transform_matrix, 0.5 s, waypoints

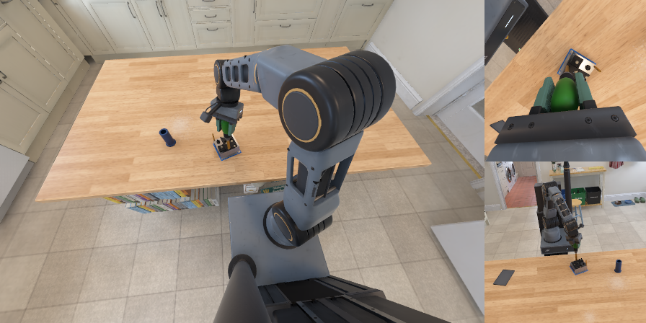R 392 176 187, -23 14 -96, 51 86 0, 34. Base. Camera 4 159 654, 47 -5 -88, -11 -99 0
matrix: -0.827 0.514 -0.229 0.392 0.494 0.858 0.142 0.176 0.269 0.004 -0.963 0.187; gripper: 0.034
base: 0.000 0.000 0.000

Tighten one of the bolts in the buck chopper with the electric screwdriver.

matrix: -0.823 0.522 -0.224 0.393 0.503 0.853 0.141 0.175 0.265 0.003 -0.964 0.186; gripper: 0.000
